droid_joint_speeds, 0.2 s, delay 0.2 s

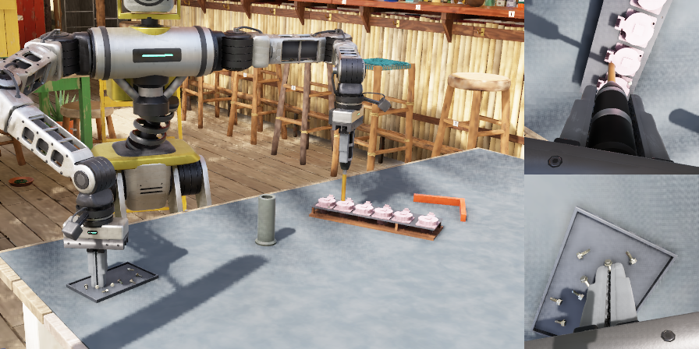R joints 83 34 -111 72 -88 64 64, 518 -224 15, 0 0 -100, -42 -91 0, 2. L joints 85 95 -90 120 -92 86 -110, 312 418 156, 0 0 -100, 70 -71 0, 30. Torso joints 394. Base. Camera 1734 -404 589, -88 37 -29, 38 92 2

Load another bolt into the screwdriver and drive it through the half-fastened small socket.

[0.06, 0.04, 0.01, 0.07, 0.01, 0.05, 0.03, 1.00, -0.02, 0.21, -0.02, 0.17, -0.07, -0.21, -0.03, 1.00, 0.000, 0.000, 0.000, 0.00]
